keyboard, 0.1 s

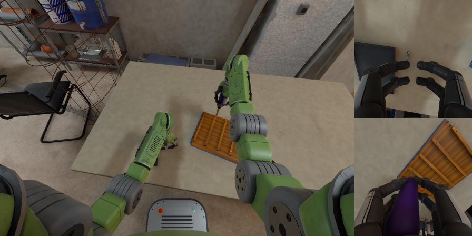R 255 652 541, -2 100 -1, 31 0 -95, 9, tips 19 -19 145, 18 6 145, -18 7 145, -18 -20 145. L -62 802 342, -1 100 -3, 99 1 10, 12, tips 19 14 130, 18 -14 131, -18 -14 131, -18 14 131. Base. Head 0 56. Camera 1589, 0 83 56, 100 0 0

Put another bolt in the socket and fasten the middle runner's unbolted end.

R> x9
